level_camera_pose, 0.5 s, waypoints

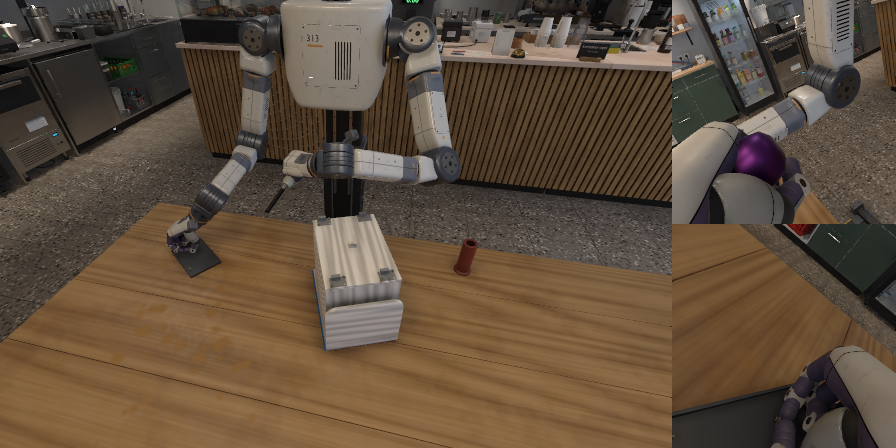R -471 715 761, -7 99 -9, -100 -6 6, 0, tips 18 41 104, 19 54 106, 7 44 65, -10 40 59, -21 40 53. L -100 476 814, -13 87 47, 84 35 -42, 0, tips 36 -65 102, 19 -36 71, 5 -35 70, -9 -32 63, -22 -31 61. Base. Camera 712, 0 62 79, 100 0 0
R382679440493599491400494506000t500500500i500500500m500500500r500500500l500500500 L475619453487587547584535458000t500500500i500500500m500500500r500500500l500500500 B500500500

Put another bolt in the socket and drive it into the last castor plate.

R382679440493599492400494505000t500502500i500498499m500500502r500502500l500501501 Lt497495496i502493482m501489487r498490492l499489488
